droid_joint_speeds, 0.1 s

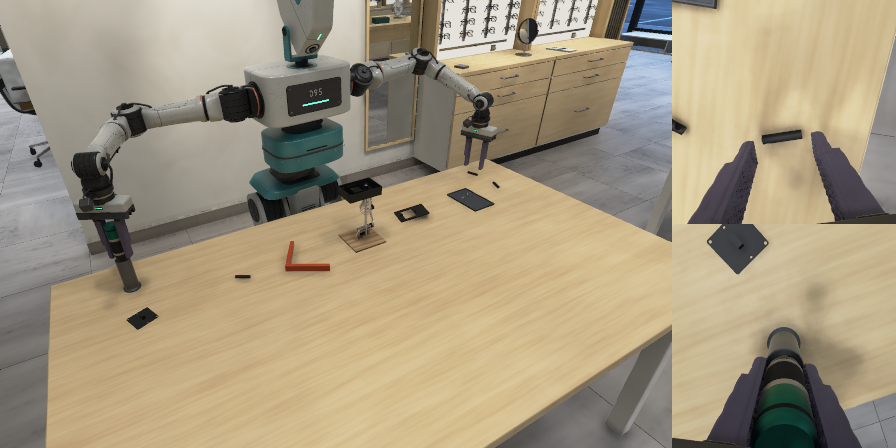R joints 97 112 -98 86 -93 88 9, 217 -684 121, 0 -1 -100, -57 -82 1, 34. L joints 45 98 -72 81 -80 65 -95, 293 653 46, 0 0 -100, -98 -22 0, 53. Torso joints 341. Base. Camera 1342 -708 784, -71 46 -53, 56 83 -3

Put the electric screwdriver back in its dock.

[-0.01, -0.03, -0.01, -0.01, 0.00, 0.00, 0.01, 0.56, 0.00, 0.00, 0.00, 0.00, 0.00, 0.00, 0.00, 0.58, 0.000, 0.000, 0.000, 0.00]
